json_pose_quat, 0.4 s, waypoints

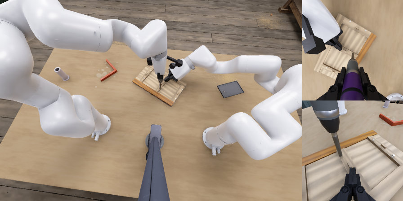R 400 -41 50, -41 71 -57, 86 50 0, 0. L 335 8 192, 1 -12 -99, -100 0 -1, 29. Camera -101 7 785, 41 5 -91, 12 -99 0
{"right": {"position": [0.400, -0.041, 0.050], "rotation": [0.402, -0.440, -0.769, -0.233], "gripper": 0.000}, "left": {"position": [0.335, 0.008, 0.192], "rotation": [0.040, 0.707, -0.705, 0.045], "gripper": 0.029}}

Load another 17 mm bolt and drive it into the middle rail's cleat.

{"right": {"position": [0.399, -0.041, 0.048], "rotation": [0.403, -0.444, -0.766, -0.231], "gripper": 0.001}, "left": {"position": [0.334, 0.010, 0.188], "rotation": [0.038, 0.708, -0.704, 0.040], "gripper": 0.000}}
